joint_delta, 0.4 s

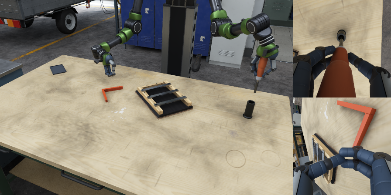R joints 21 11 67 93 -82 69, 611 -187 91, 46 63 -62, -20 -61 -77, 0, tips 0 -4 129, 12 4 130, -12 3 130. L joints 34 39 75 -24 -83 -146, 593 628 253, -1 -1 -100, 30 95 -2, 19, tips 0 16 144, 12 -21 146, -12 -19 146. Torso joints 658. Base. Camera 1754 546 764, -78 -34 -53, -40 91 0

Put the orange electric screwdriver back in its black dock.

R497498505499503502500t500501500i500499500m500499500 L503503494502504499485t500480491i500518493m500518493 B500500499
